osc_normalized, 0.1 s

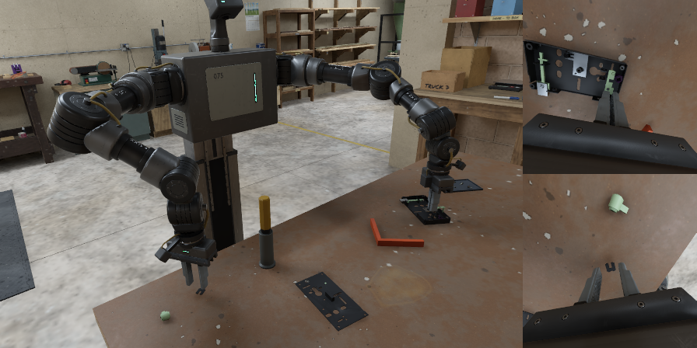R 463 -363 41, 0 0 -100, -84 -54 0, 31. L 646 398 56, 1 -1 -100, 84 -54 2, 4. Base. Camera 1142 -629 624, -75 53 -39, 59 80 -5

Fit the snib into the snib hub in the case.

[0.000, 0.000, 0.000, 0.000, 0.000, 0.000, 0.44, 0.001, 0.003, -0.025, -0.002, -0.007, 0.000, 1.00, 0.000, 0.000, 0.000]
